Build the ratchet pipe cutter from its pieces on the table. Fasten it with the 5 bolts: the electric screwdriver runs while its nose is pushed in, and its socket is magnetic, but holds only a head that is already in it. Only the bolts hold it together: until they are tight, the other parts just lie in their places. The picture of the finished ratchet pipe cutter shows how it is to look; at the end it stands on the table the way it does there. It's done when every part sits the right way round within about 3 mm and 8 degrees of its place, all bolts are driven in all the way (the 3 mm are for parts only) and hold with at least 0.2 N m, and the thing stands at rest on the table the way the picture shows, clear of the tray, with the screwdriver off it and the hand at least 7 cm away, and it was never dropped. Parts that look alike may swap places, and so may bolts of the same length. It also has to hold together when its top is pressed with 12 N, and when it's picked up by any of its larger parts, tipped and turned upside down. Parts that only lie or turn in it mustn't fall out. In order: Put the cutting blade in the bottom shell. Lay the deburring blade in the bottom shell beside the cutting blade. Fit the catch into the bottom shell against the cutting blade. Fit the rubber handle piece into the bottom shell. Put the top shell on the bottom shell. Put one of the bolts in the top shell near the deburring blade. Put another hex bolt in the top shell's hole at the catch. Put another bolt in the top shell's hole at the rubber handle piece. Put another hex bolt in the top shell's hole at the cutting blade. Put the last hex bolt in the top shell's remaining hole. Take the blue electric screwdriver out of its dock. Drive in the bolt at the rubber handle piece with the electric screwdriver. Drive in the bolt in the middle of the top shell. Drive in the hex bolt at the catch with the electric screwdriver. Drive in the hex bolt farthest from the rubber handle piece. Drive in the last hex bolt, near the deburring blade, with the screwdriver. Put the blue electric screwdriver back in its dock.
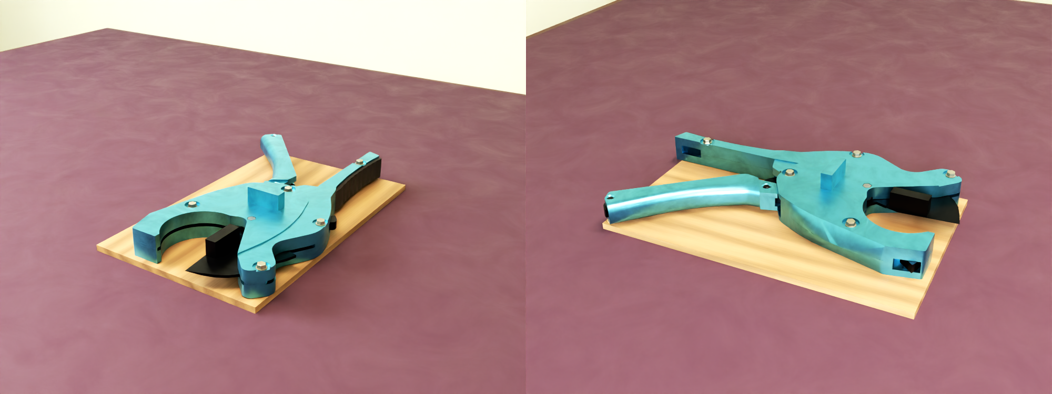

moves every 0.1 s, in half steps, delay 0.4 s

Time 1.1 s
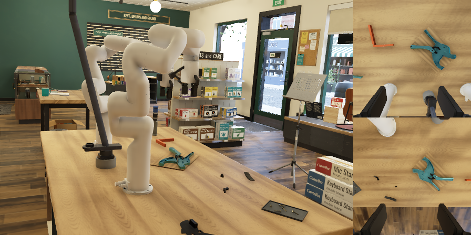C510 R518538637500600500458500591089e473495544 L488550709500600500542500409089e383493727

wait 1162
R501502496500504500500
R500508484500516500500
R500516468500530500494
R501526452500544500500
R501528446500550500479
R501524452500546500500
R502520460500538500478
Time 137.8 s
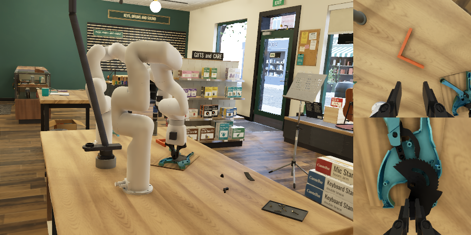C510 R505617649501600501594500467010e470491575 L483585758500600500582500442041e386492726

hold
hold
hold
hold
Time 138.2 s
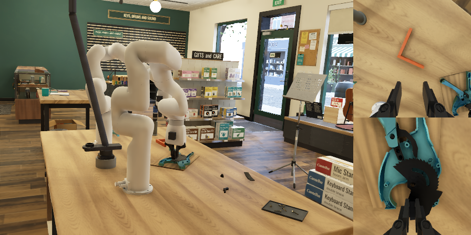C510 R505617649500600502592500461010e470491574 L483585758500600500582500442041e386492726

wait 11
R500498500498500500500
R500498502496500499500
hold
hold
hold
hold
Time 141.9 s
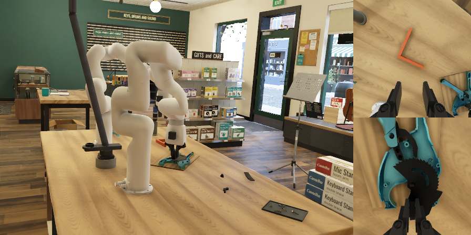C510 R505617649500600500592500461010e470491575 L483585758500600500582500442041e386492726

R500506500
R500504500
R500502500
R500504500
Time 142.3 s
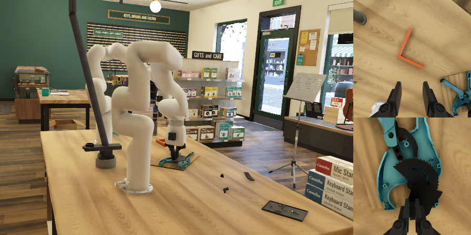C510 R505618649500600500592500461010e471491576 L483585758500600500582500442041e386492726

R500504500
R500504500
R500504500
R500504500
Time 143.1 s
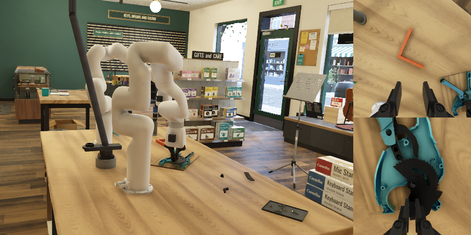C510 R505620649500600500592500461010e472491578 L483585758500600500582500442041e386492726

R500504500
hold
hold
hold
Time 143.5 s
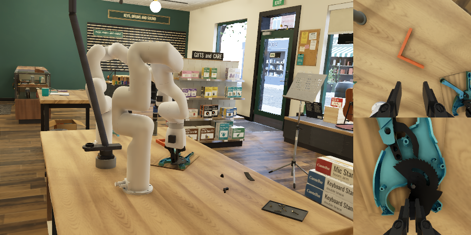C510 R505621650501600500592500461010e472492579 L483585758500600500582500442041e386492726

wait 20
R500500500
R500496500
hold
R500496500
hold
hold
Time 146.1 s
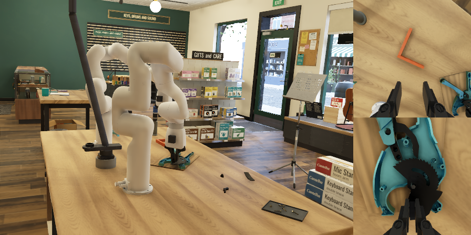C510 R505621649500600500592500461010e472492579 L483585758500600500582500442041e386492726

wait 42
R502498500502498500500
R502498498504498501500
hold
hold
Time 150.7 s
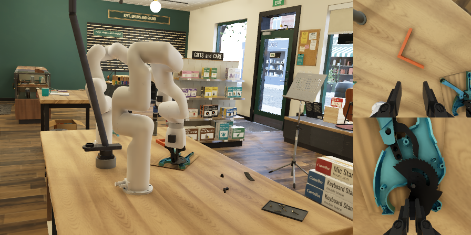C510 R505621649500600500592500461010e472492578 L483585758500600500582500442041e386492726

hold
hold
hold
hold
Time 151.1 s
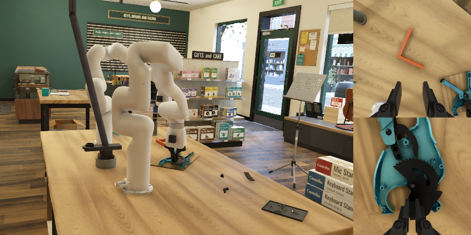C510 R505621649500600502592501462010e472491578 L483585758500600500582500442041e386492726

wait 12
R500502500
R500504500
R500506500
R500504500
R500504500
R500504500
R500506500
R500504500
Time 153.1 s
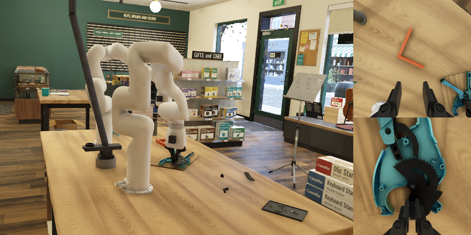C510 R505622649500600502592501462010e472492579 L483585758500600500582500442041e386492726

R500504500
hold
R500504500
hold
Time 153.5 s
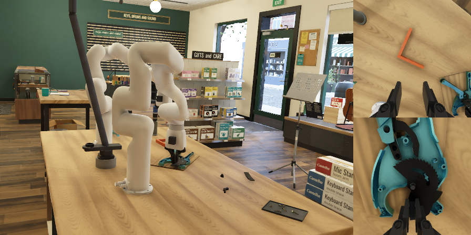C510 R505623649500600501592500462010e473492580 L483585758500600500582500442041e386492726

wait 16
R500504502
R500502502
R500498502
R498496502
hold
hold
hold
hold
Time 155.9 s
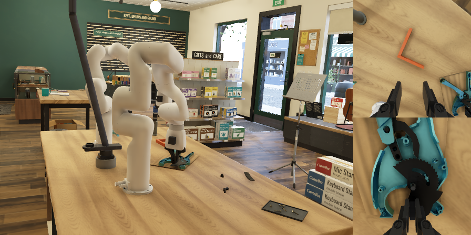C510 R505623649500600501592501462010e473492580 L483585758500600500582500442041e386492726

hold
hold
hold
hold
hold
hold
hold
R500498500
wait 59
R500498500500500500515
R500498500500500500510
hold
hold
hold
hold
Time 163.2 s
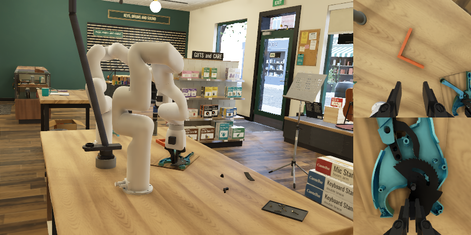C510 R505623649500600501592501462011e473492580 L483585758500600500582500442041e386492726

R500500500500500500503
hold
R500492500
R500474500
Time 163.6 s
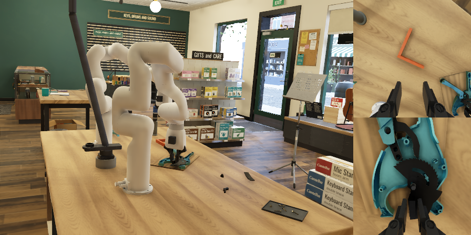C510 R505623650500600502592501462020e473492579 L483585758500600500582500442041e386492726

R504454501
R508442499500498500500
R526448485500494500500
R553466467498490500500
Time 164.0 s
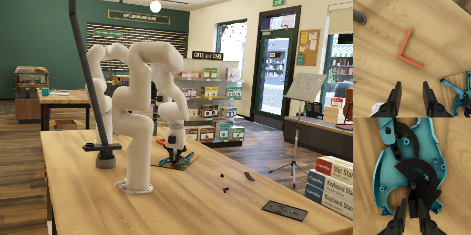C510 R505621649500600502592501462023e472492579 L483585758500600500582500442041e386492726

R575482454498486500503
R584492451500484500500
R584496451500484500497
R581494453498484500500
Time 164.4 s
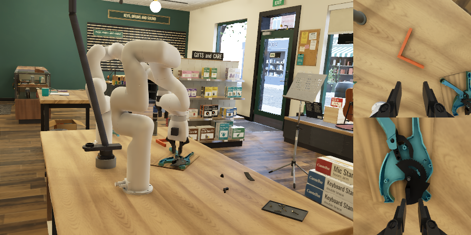C510 R511610646501600502594500466023e468491569 L483585758500600500582500442041e387492726

R579492454498484500500
R584494451498484500500
R579496454498484500500
R581494453500484500500
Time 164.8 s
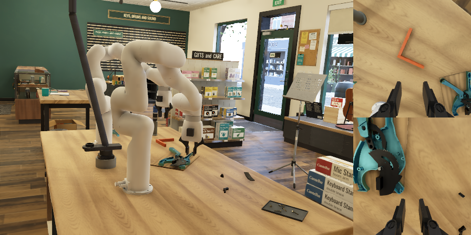C510 R528608636500600501597500478021e469491568 L483585758500600500582500442041e386492726

R582496449500484500500
R575496454498486498500
R562496462498488498500
R551496471500490500500
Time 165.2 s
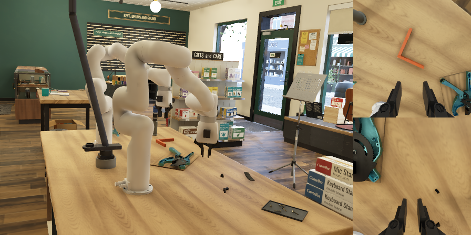C510 R547607625500600501600500490020e474491571 L483585758500600500582500442041e386492726

R530498484500494500500
R513498494
hold
R500500500
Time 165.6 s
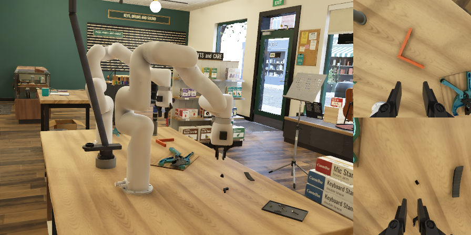C510 R561606616500600500600500500020e479492575 L483585758500600500582500442041e386492726

hold
hold
hold
hold
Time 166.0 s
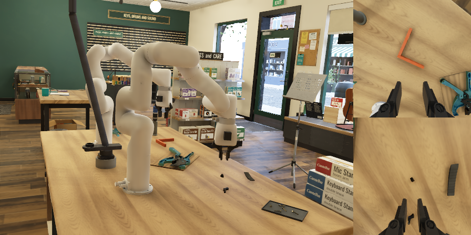C510 R562606615500600500600500501020e480492575 L483585758500600500582500442041e386492726

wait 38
R500504502500496500500
R499512504500486500500
R501524508500474500500
R502536512500462500500
R502544516500450500500
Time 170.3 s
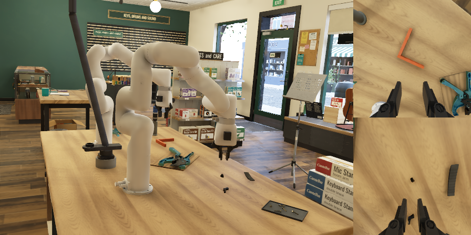C510 R562606616501600500600499502020e480492575 L483585758500600500582500442041e386492726

R502548516500446500500
R502550514500450500503
R501548510500460500500
R499542508500474500497
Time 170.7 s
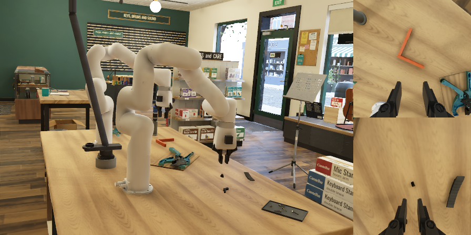C510 R563612618500600500597500524020e483493578 L483585758500600500582500442041e386492726

R499536504500488498500
R500528502
R500514500
R500504498500502500500
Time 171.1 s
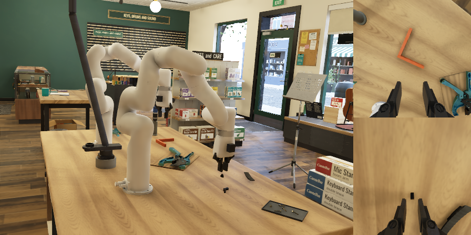C510 R563623621499600500583501556023e490496586 L483585758500600500582500442041e386492726

hold
hold
hold
hold
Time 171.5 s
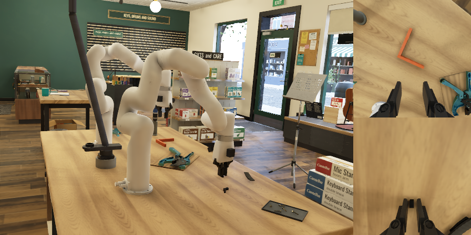C510 R563627621500600500582500557017e492497588 L483585758500600500582500442041e386492726

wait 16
R500500500500500500483
hold
hold
hold
hold
hold
hold
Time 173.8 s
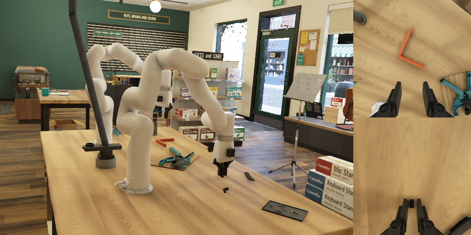C510 R563627621500600500582500557014e492497588 L483585758500600500582500442041e386492726

hold
hold
hold
hold
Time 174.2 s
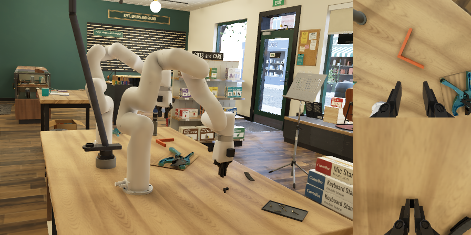C510 R563627621500600500582500557008e492497588 L483585758500600500582500442041e386492726

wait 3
R500500502498500502500
R502498502495500507500
R502498502490500515500
R504498503485500522500
R503500505482500528500
R505498505479500531500e540536544
R503500505477500533500
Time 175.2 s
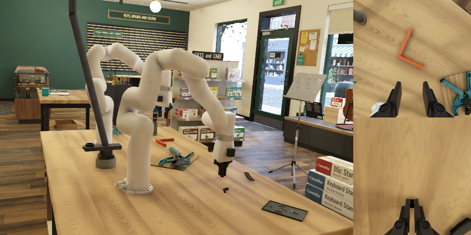C510 R563627621498600498582503557008e493498589 L483585758500600500582500442041e386492726

R505500505479500531500
R506502503482500528500
R504502501485500520500
R500502502490500513500
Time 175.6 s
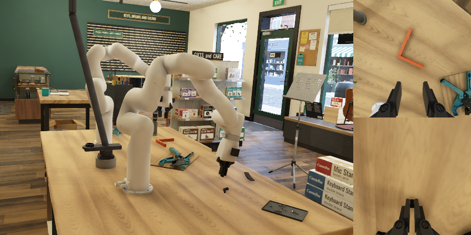C510 R564627622476596484579529555008e502505598 L483585758500600500582500442041e386492726

hold
R502500500500500502500
hold
R500500500
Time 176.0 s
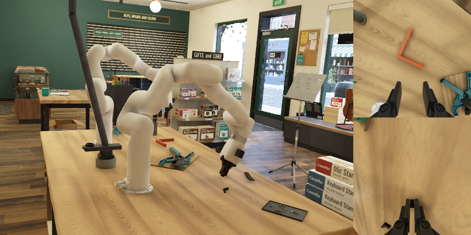C510 R564627622461588473572547550008e508512602 L483585758500600500582500442041e386492726

hold
hold
hold
hold
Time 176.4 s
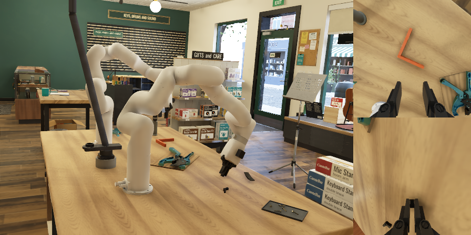C510 R565627623459587472571550549008e510514603 L483585758500600500582500442041e386492726

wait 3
R500500500500500500514
R500500500500500500505
hold
hold
R502500502
R507500505
R511496508
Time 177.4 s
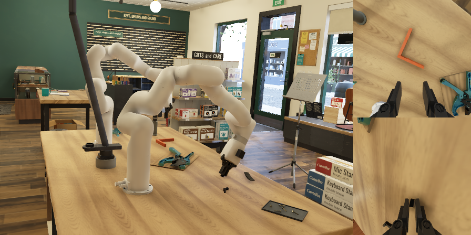C510 R565627623459587472571550549016e510514603 L483585758500600500582500442041e386492726

R511488506
R511478508
R516466512
R516460512506490499500
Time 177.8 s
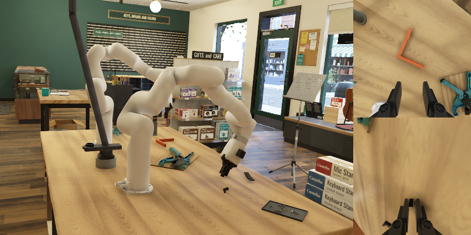C510 R566627623459587472571550549013e510514603 L483585758500600500582500442041e386492726

R513462506517476496500
R506470497525464493503
R501476494530454490500
R497478494532450488513
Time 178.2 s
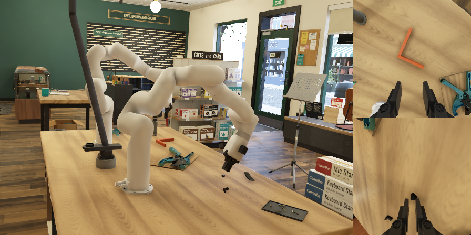C510 R569621625459587472571549550013e510515603 L483585758500600500582500442041e386492726

R495478491530450486500
R495478489526450485511
R495478493524450485500
R495480493523450483500
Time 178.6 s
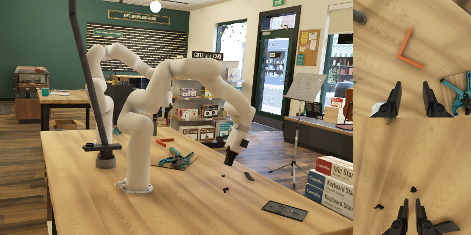C510 R570614625474594480551531580021e502504595 L483585758500600500582500442041e387492726

R497480494519454482500
R495484493514462486500
R499488496512472489500
R498494498507482493500
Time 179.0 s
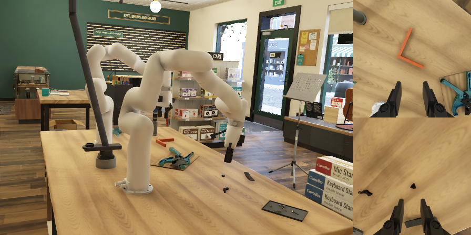C510 R569610623488599490523512597032e495498587 L483585758500600499582500442041e387492726

hold
R500498500
hold
hold
